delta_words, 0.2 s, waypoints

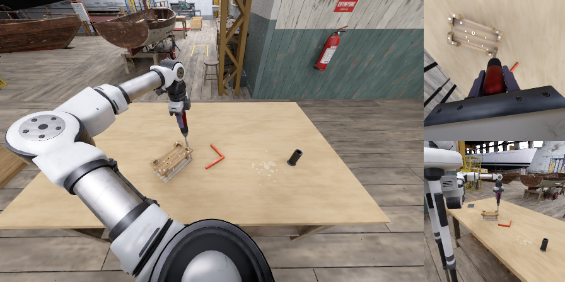R -133 405 511, 1 100 1, 15 -1 99, 36. Base. Head 0 46. Camera 679, 0 72 69, 100 0 0

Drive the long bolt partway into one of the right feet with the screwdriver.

R down 4 close 36 B500500500
